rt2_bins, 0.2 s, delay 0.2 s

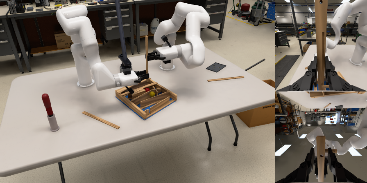R 470 -21 210, 0 100 1, -100 0 1, 35. L 471 22 318, 0 -100 -1, -100 0 0, 19. Camera 1566 -414 833, -81 26 -53, 33 94 -4

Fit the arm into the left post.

0 128 128 128 128 128 128 230 128 128 128 128 128 128 232
